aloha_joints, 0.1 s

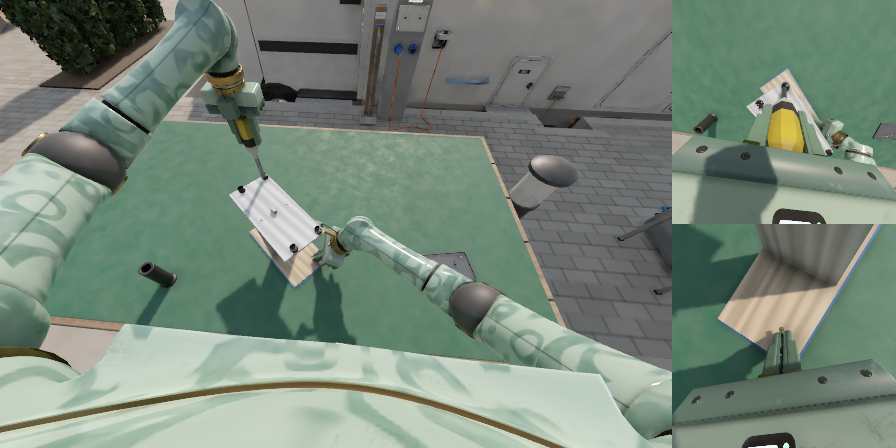R joints 36 3 -62 63 73 -62 -34, 407 95 21, 0 57 -82, 100 1 1, 2. L joints 75 31 -53 71 118 -139 85, 567 264 332, 1 0 -100, 1 -100 0, 33. Torso joints 413. Base. Head 5 57. Camera 112 7 677, 54 5 -84, 9 -100 0
[1.309, 0.543, -0.929, 1.247, 2.066, -2.431, 1.476, 0.30, 0.623, 0.046, -1.079, 1.093, 1.278, -1.084, -0.598, 0.02, 0.413, 0.000, 0.000, 0.000, 0.094, 0.991]

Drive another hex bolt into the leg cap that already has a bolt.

[1.311, 0.542, -0.929, 1.244, 2.068, -2.433, 1.477, 0.00, 0.623, 0.045, -1.080, 1.086, 1.276, -1.083, -0.600, 0.00, 0.413, 0.000, 0.000, 0.000, 0.095, 0.991]
